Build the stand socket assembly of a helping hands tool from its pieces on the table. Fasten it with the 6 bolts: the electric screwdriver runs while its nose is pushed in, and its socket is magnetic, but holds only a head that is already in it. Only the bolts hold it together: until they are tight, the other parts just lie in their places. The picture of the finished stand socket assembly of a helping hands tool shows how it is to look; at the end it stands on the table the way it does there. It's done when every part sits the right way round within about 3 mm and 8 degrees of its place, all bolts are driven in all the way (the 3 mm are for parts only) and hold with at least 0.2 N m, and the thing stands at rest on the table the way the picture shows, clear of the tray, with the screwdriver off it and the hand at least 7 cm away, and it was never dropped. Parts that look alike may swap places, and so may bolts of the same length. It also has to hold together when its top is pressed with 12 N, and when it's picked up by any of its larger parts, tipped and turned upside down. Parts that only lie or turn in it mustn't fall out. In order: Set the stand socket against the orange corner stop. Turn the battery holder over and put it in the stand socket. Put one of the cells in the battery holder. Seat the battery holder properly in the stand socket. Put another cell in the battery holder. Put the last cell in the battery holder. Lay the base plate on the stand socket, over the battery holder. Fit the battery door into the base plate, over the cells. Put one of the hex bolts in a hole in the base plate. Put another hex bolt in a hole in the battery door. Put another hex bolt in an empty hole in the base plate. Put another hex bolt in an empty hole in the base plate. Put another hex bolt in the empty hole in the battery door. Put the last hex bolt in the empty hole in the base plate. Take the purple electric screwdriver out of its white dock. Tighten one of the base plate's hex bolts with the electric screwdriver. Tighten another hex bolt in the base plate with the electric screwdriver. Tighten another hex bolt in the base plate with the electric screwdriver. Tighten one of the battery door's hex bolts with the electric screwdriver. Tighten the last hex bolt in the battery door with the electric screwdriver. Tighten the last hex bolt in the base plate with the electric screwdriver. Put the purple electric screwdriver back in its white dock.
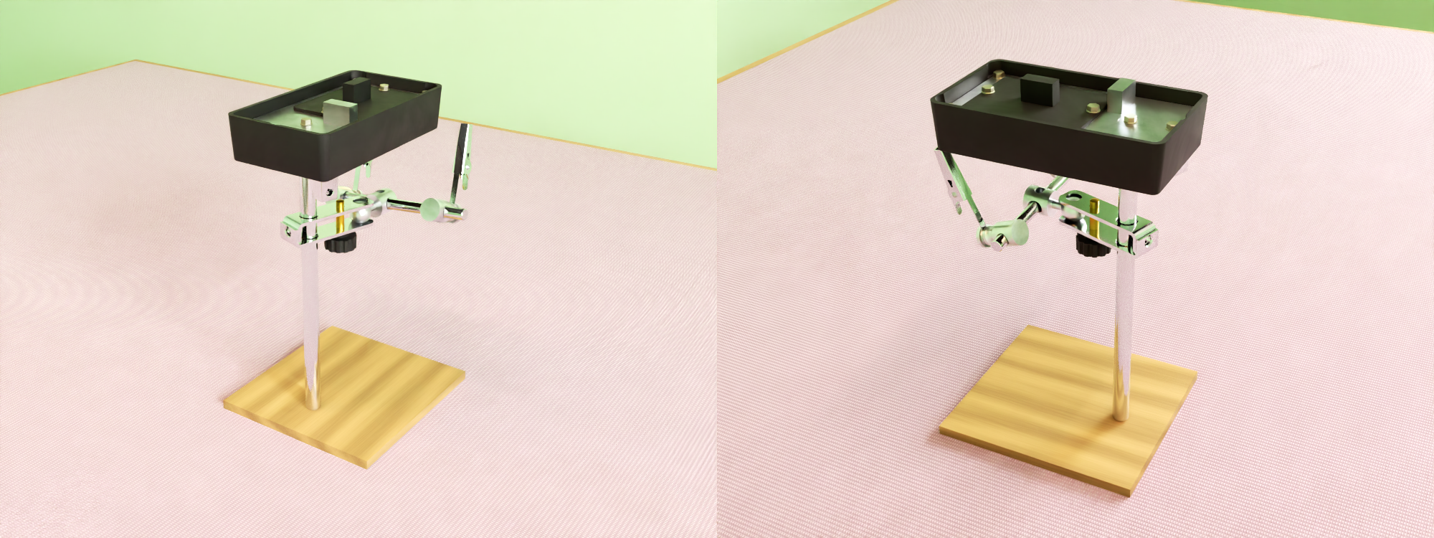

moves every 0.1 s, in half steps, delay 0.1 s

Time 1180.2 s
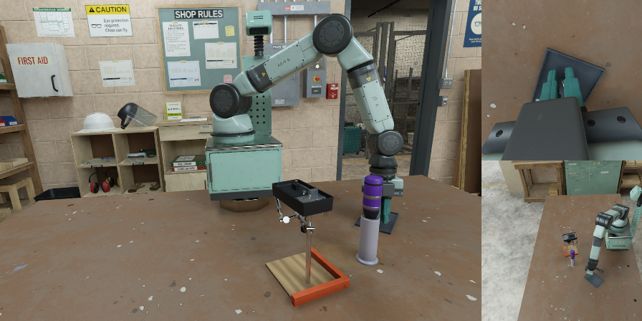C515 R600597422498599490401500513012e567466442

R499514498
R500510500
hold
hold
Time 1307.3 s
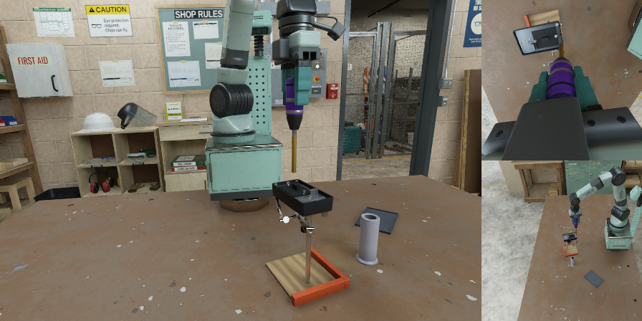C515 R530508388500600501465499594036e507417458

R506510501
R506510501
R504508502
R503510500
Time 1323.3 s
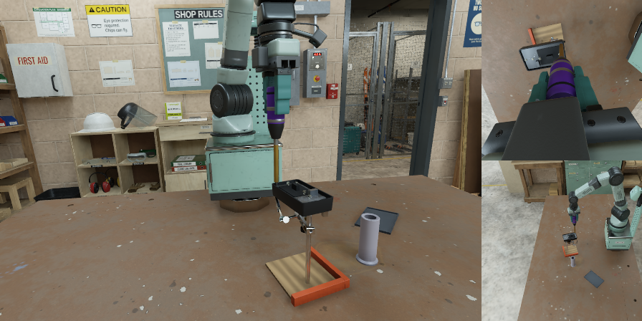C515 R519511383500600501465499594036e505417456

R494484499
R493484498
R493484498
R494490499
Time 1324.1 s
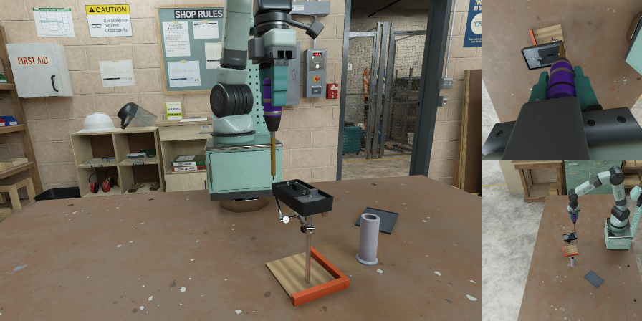C515 R517508383500600501465499594036e504417457

hold
hold
hold
hold
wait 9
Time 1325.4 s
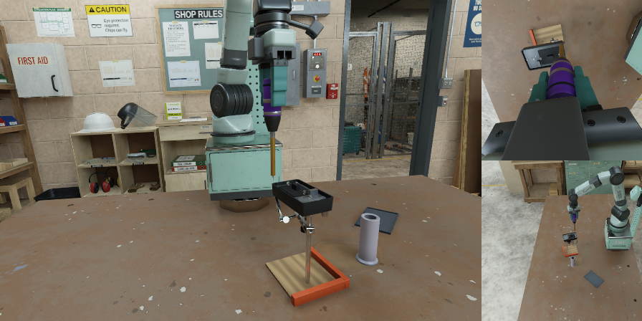C515 R517508383500600501465499594036e504417457

hold
hold
hold
hold
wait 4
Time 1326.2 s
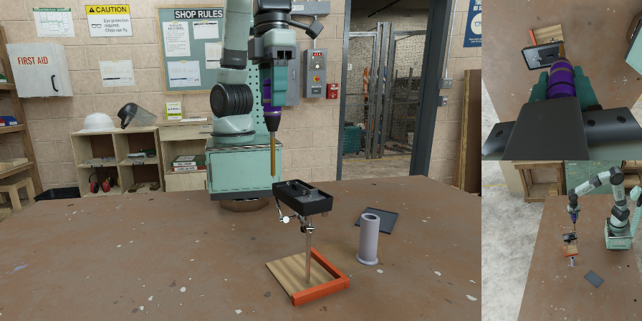C515 R517508383500600501465499594036e504417457

hold
hold
hold
hold
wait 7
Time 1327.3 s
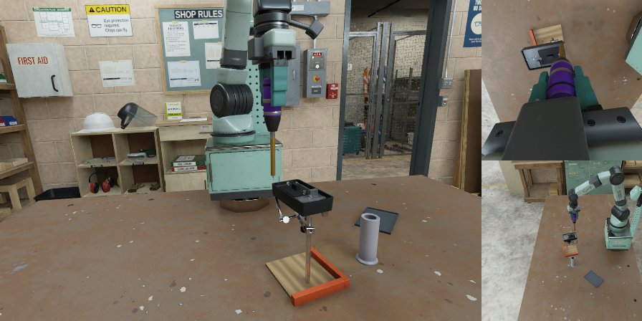C515 R517508383500600501465499594036e504417457

hold
hold
hold
hold
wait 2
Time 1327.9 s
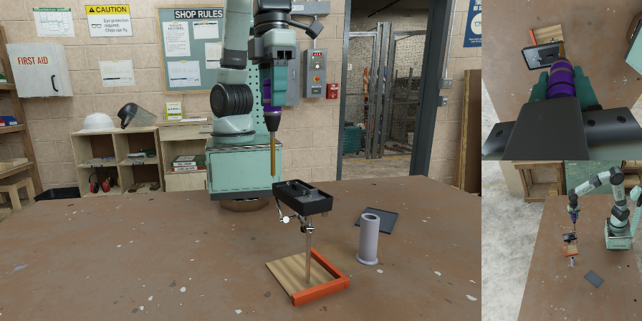C515 R517508383500600501465499594036e504417457

hold
hold
hold
hold
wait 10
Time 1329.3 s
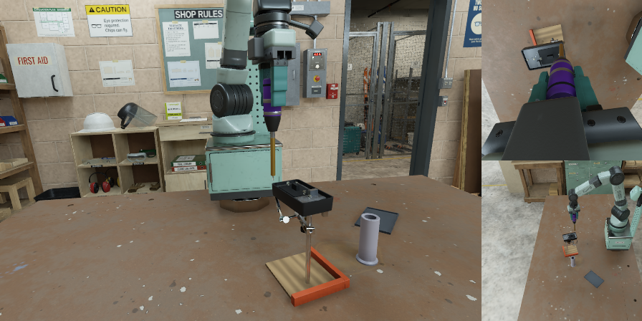C515 R517508383500600501465499594036e504417457

hold
hold
hold
hold
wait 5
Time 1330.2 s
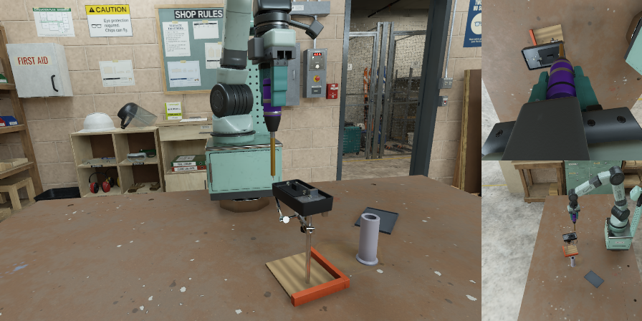C515 R517508383500600501465499594036e504417457

hold
hold
hold
hold
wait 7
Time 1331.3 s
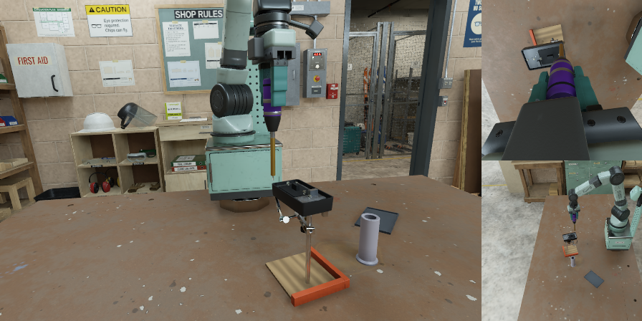C515 R517508383500600501465499594036e504417457

hold
hold
hold
hold
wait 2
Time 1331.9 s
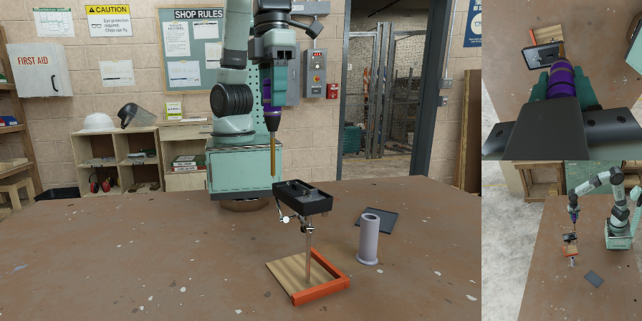C515 R517508383500600501465499594036e504417457

hold
hold
hold
hold
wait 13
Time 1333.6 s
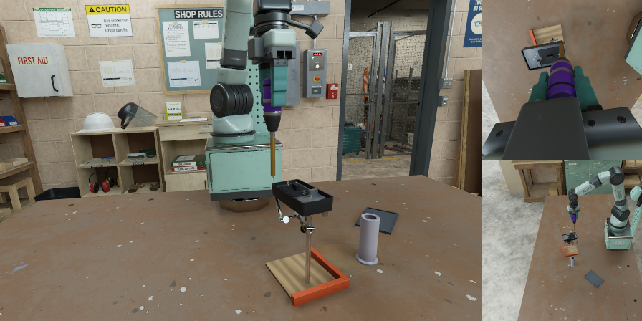C515 R517508383500600501465499594036e504417457

hold
hold
hold
hold
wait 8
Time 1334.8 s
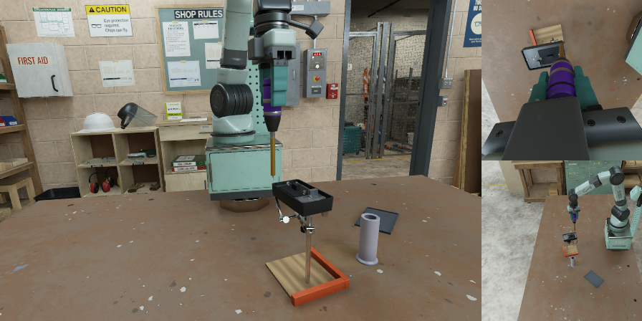C515 R517508383500600501465499594036e504417457

hold
hold
hold
hold
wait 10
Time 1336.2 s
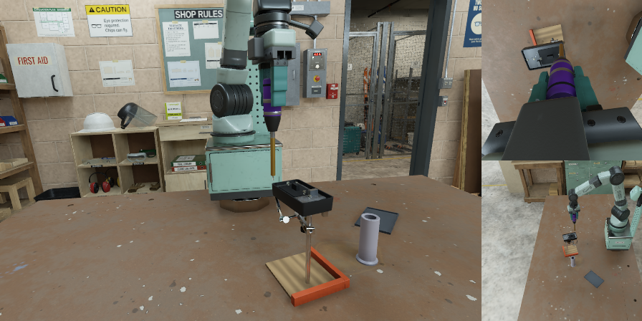C515 R517508383500600501465499594036e504417457

hold
hold
hold
hold
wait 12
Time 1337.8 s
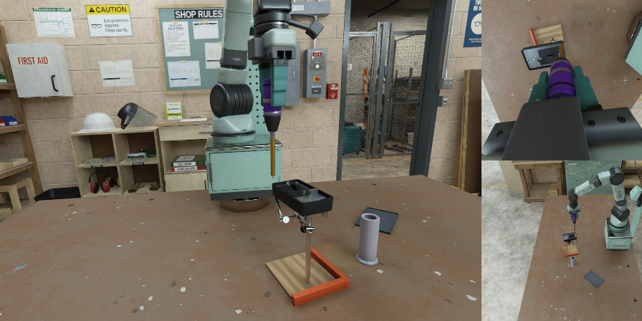C515 R517508383500600501465499594036e504417457

hold
hold
hold
hold
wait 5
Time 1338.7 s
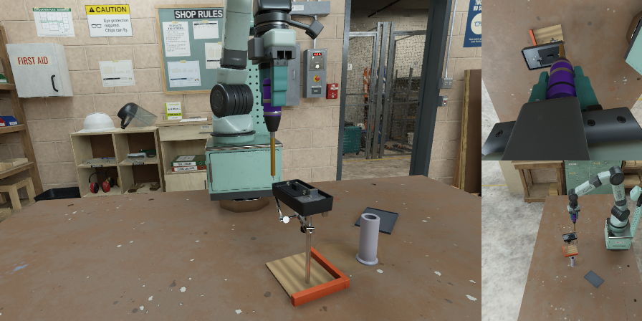C515 R517508383500600501465499594036e504417457

hold
hold
hold
hold
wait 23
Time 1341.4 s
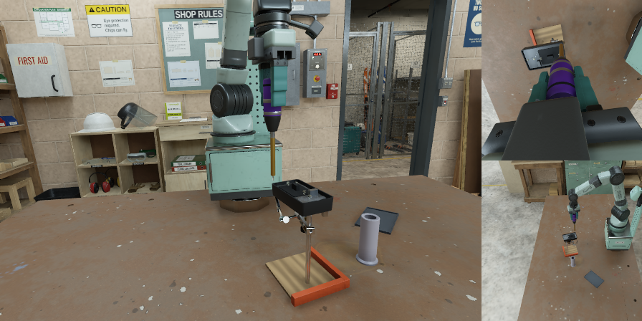C515 R517508383500600501465499594036e504417457

hold
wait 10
R503502500
R504506499
R506510501
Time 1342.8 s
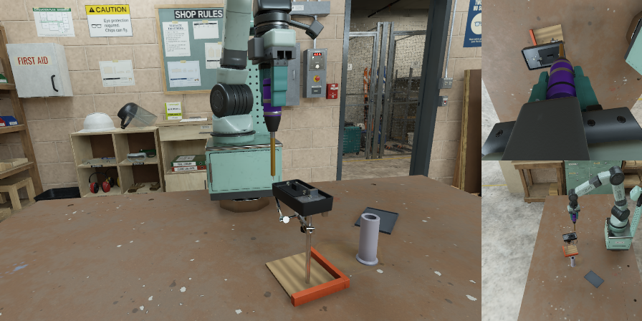C515 R518508383500600501465499594036e504417457

R506512501
R506512501
R506508501
R503506500
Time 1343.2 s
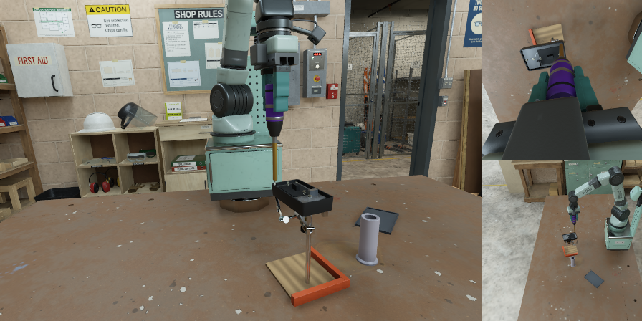C515 R519511383500600501465499594036e505418455

hold
R501502502
hold
hold
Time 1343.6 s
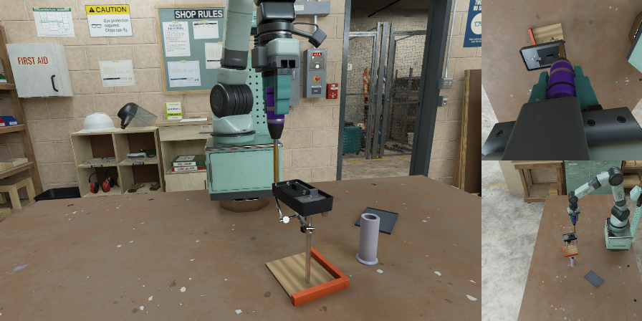C515 R519512383500600501465499594036e506418455

hold
hold
hold
hold
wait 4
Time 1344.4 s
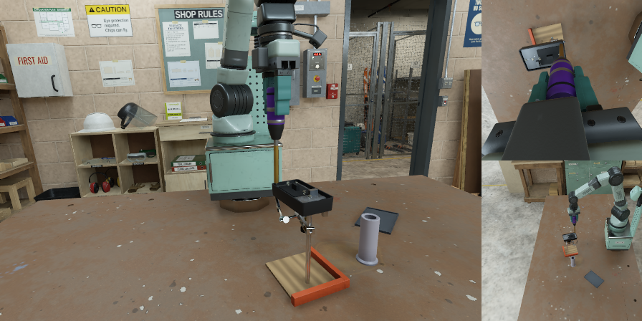C515 R519512383500600501465499594036e506418455

hold
hold
hold
hold
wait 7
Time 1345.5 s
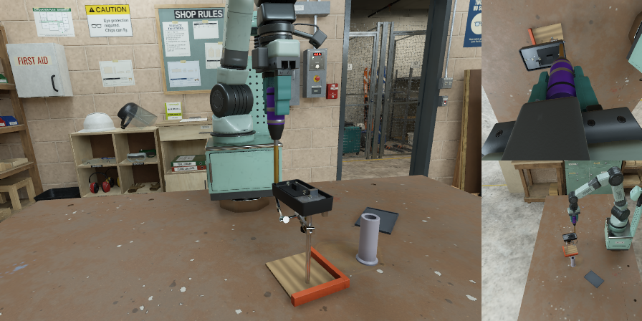C515 R519512383500600501465499594036e506418455

hold
hold
hold
hold
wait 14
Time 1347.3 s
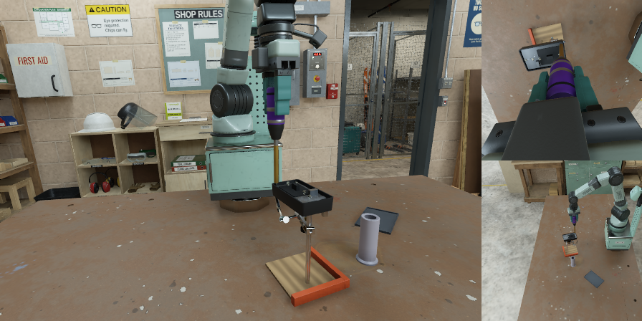C515 R519512383500600501465499594036e506418455

hold
hold
hold
hold
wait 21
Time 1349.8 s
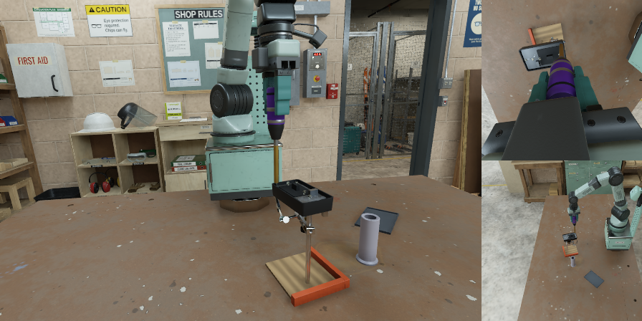C515 R519512383500600501465499594036e506418455

hold
hold
hold
hold
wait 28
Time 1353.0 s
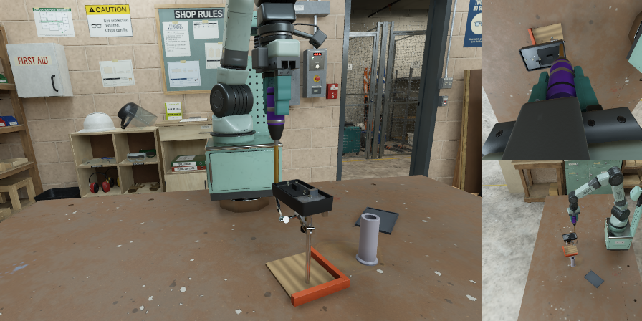C515 R519512383500600501465499594036e506418455

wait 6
R500500500
hold
R500502500
R500502500
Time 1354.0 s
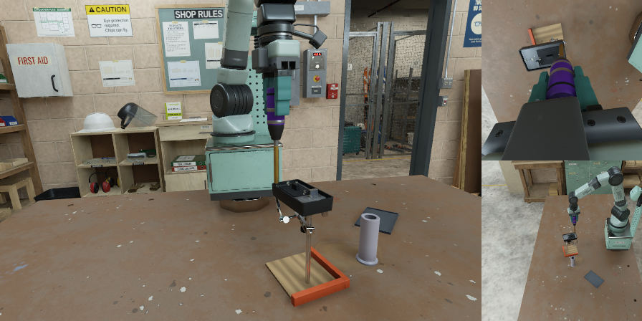C515 R519512383500600501465499594036e506418455

R500504500
hold
hold
hold
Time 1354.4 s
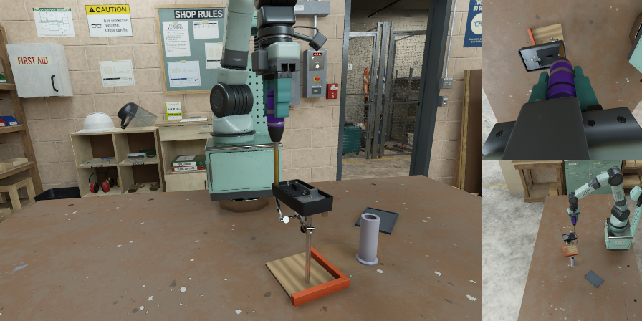C515 R519513383500600501465499594036e506418455

R500500500
hold
hold
hold
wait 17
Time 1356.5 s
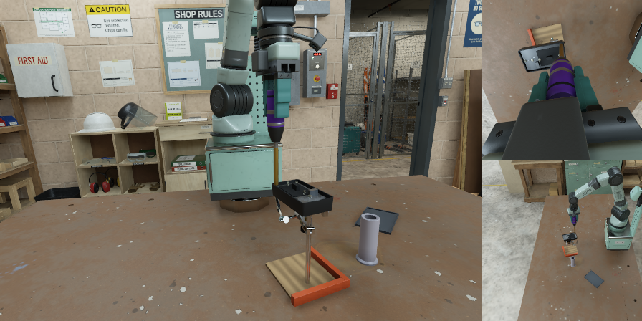C515 R519513383500600501465499594036e506418455

hold
hold
hold
hold
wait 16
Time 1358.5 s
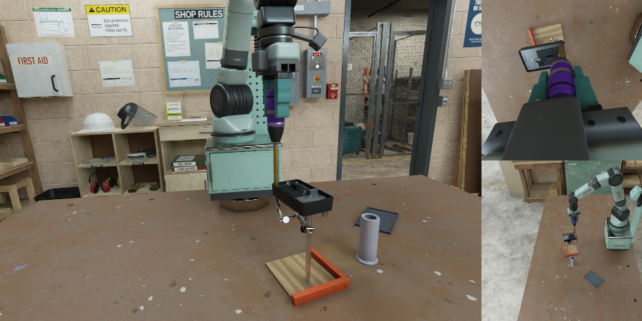C515 R519513383500600501465499594036e506418455

hold
hold
hold
hold
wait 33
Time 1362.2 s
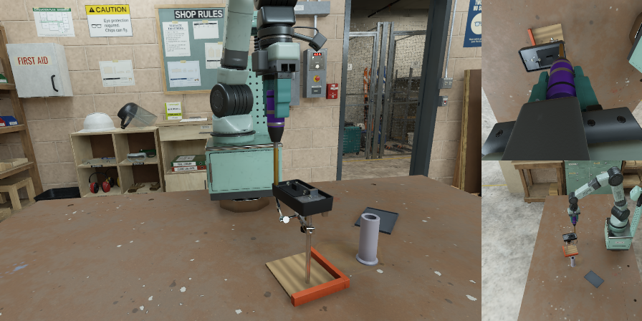C515 R519513383500600501465499594036e506418455

hold
hold
hold
hold
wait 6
